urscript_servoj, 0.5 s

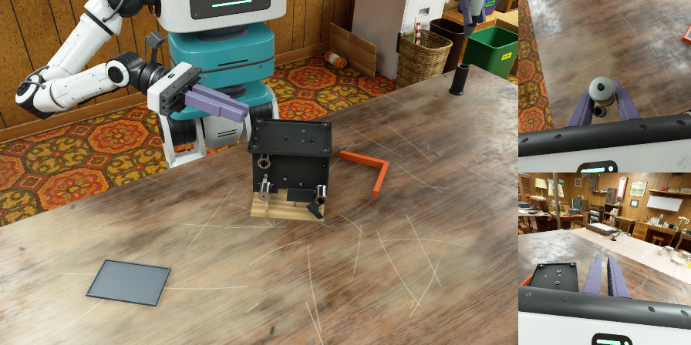R joints 17 52 -17 133 -122 36 6, 499 -108 315, 70 70 -16, 71 -71 0, 12. L joints 97 126 -78 76 111 -85 -52, 195 732 265, 58 -4 -81, -6 -100 1, 37. Torso joints 349. Base. Camera 1245 -359 798, -73 28 -63, 37 93 -1
servoj([0.2915, 0.9016, -0.2979, 2.3260, -2.1372, 0.6226, 0.1020]) # right
rq_move(232) # right
servoj([1.6881, 2.2056, -1.3644, 1.3276, 1.9297, -1.4761, -0.9130]) # left
rq_move(182) # left
set_torso([0.349])
set_base([0.000, 0.000, 0.0000])

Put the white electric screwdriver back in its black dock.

servoj([0.2897, 0.9026, -0.2971, 2.3256, -2.1362, 0.6210, 0.1012]) # right
servoj([1.7015, 2.1734, -1.3956, 1.1622, 1.9180, -1.4625, -1.0064]) # left
rq_move(202) # left
set_base([0.000, 0.000, -0.0004])
